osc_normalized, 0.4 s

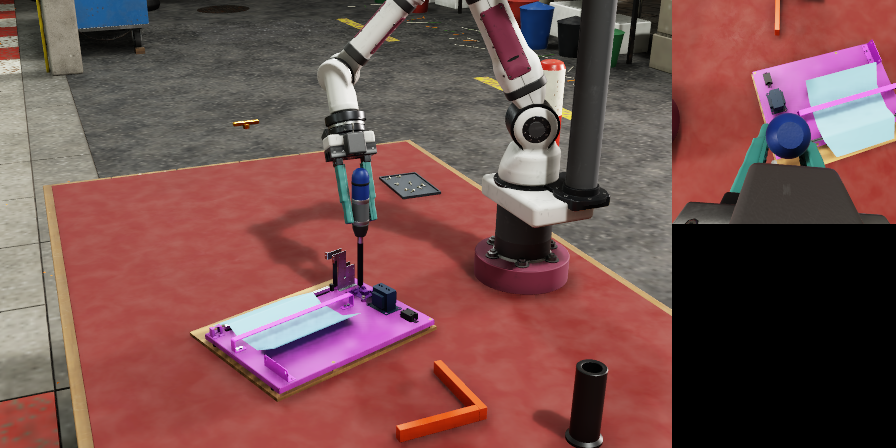R 312 -13 920, 2 46 -89, 100 -4 1, 30. Camera 795 1218 1456, -31 -87 -38, -94 34 -2

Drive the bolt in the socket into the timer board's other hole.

[-0.002, 0.000, -0.003, 0.000, 0.000, 0.000, 1.00]
